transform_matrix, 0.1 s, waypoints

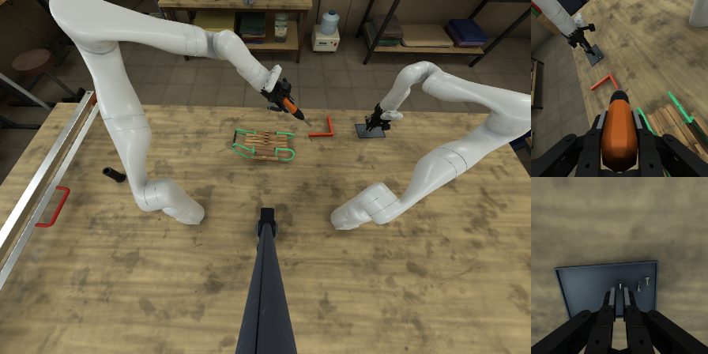R 549 -544 39, 0 0 -100, 0 100 0, 9. L 479 -70 250, 1 -69 -72, -84 39 -39, 33. Camera -101 2 803, 41 1 -91, 3 -100 0
right matrix: -1.000 -0.003 -0.001 0.549 -0.003 1.000 -0.003 -0.544 0.001 -0.003 -1.000 0.039; gripper: 0.009
left matrix: -0.547 -0.837 0.013 0.479 -0.611 0.389 -0.690 -0.070 0.572 -0.385 -0.724 0.250; gripper: 0.033

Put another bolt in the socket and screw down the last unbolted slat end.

right matrix: -1.000 -0.009 0.000 0.549 -0.009 1.000 -0.003 -0.543 0.000 -0.003 -1.000 0.030
left matrix: -0.547 -0.837 0.017 0.479 -0.618 0.390 -0.682 -0.070 0.564 -0.384 -0.731 0.252; gripper: 0.023
